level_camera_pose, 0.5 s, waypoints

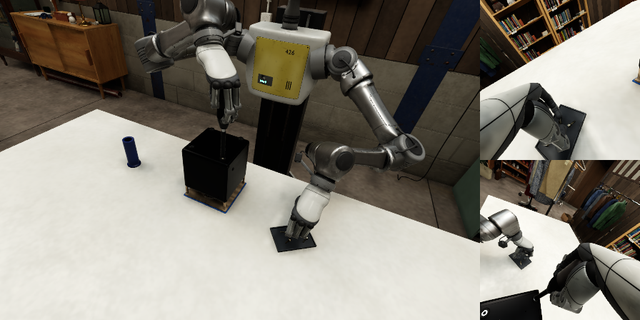R -17 272 521, 0 100 0, 41 0 -91, 27, tips 15 27 134, 26 70 135, 7 70 135, -12 47 60. L 185 566 419, -13 99 6, 45 0 90, 5, tips 17 -36 122, 19 -66 124, 7 -47 80, -11 -43 72. Base. Camera 599, 4 62 79, 100 -7 0
R496568380500600500541500409027t500500500i500500500m500500500r500500500 L546641355487599506545500590005t500500500i500500500m500500500r500500500 B500500500

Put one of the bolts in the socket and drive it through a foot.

R496569380500600501541501409012t500529490i498486496m499487495 L546641355487599506545500590004t500500501i499501500r500500499
